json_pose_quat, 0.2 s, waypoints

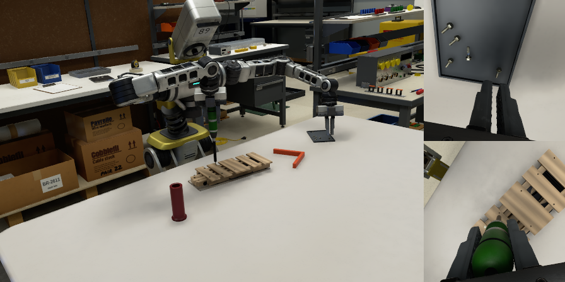R 311 -105 982, -19 17 -97, 68 74 0, 31. L 411 480 800, 17 -17 -97, 68 73 0, 8. Base. Camera 1396 -961 1398, -74 58 -34, 63 77 -7
{"right": {"position": [0.311, -0.105, 0.982], "rotation": [0.120, -0.359, -0.924, -0.047], "gripper": 0.031}, "left": {"position": [0.411, 0.480, 0.800], "rotation": [0.113, 0.364, 0.923, -0.047], "gripper": 0.008}, "base": [0.000, 0.000, 0.000]}

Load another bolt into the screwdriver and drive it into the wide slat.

{"right": {"position": [0.309, -0.102, 0.982], "gripper": 0.021}, "left": {"position": [0.411, 0.480, 0.792], "rotation": [0.112, 0.380, 0.917, -0.049], "gripper": 0.009}}
